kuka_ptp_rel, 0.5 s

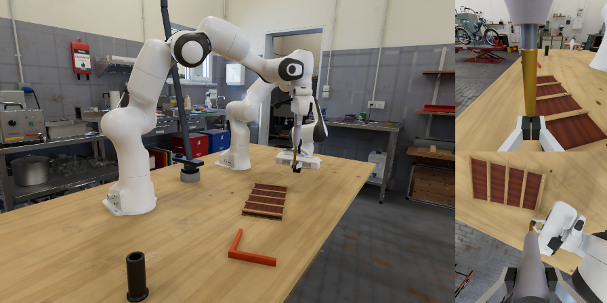R joints 24 25 33 89 -15 70 28, 479 165 330, 1 1 -100, -53 85 0, 34. L joints -64 46 61 145 77 44 15, 476 176 126, 17 -98 -14, -99 -17 0, 1. Camera 904 -931 464, -57 79 -23, 81 59 2

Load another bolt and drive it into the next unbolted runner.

R: PTP_REL {A1 3.65, A2 -0.80, A3 -4.54, A4 -0.04, A5 2.19, A6 0.04, A7 28.36}
R: GRIP(24.5)
L: GRIP(0.5)
